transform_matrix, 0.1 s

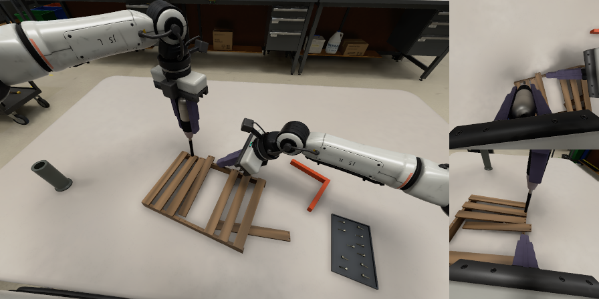R 510 59 41, 22 65 -72, 95 -31 1, 0. L 545 159 160, 4 0 -100, -40 -92 -1, 36. Base. Head 6 48. Camera 148 9 512, 67 7 -74, 11 -99 0
right matrix: 0.216 0.952 0.218 0.510 0.691 -0.307 0.654 0.059 0.690 0.009 -0.724 0.041; gripper: 0.000
left matrix: 0.915 -0.402 0.042 0.545 -0.402 -0.916 -0.004 0.159 0.040 -0.013 -0.999 0.160; gripper: 0.036
base: 0.000 0.000 0.000
head: 0.111 0.838

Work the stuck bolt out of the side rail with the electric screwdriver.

right matrix: 0.227 0.951 0.208 0.508 0.709 -0.308 0.635 0.057 0.668 0.003 -0.744 0.024
left matrix: 0.915 -0.402 0.040 0.545 -0.403 -0.915 0.013 0.158 0.032 -0.028 -0.999 0.164; gripper: 0.000
